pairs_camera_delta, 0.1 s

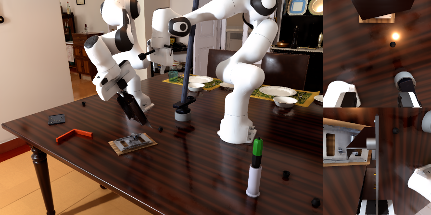R -176 -68 1239, 39 71 59, 65 -66 37, 1. L -13 -181 1289, -6 95 30, -48 -29 83, 44. Camera 632, -2 -94 -35

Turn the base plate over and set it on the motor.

R: position x=+6 y=+18 z=+7 rotation rx=+4.0 ry=+10.2 rz=-1.5 grip=-1 | L: position x=+0 y=+0 z=+0
